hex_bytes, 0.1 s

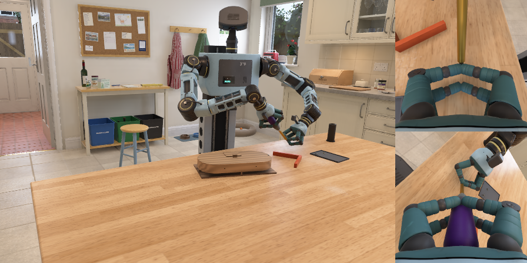R 387 331 1464, 61 72 34, 79 -49 -38, 0, tips 19 -8 106, 19 8 105, -19 14 108, -19 -13 108. L 469 441 1507, -62 71 -34, -48 0 88, 0, tips 19 4 108, 19 -4 108, -19 -6 109, -19 6 109. Base. Camera 1228, 1 25 97, 100 -2 0

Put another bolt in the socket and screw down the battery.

7FC8058038087E45EFFFF800800800800800800800800800800800800800800800800800800FFD800800800800800800800800800800800800800800800
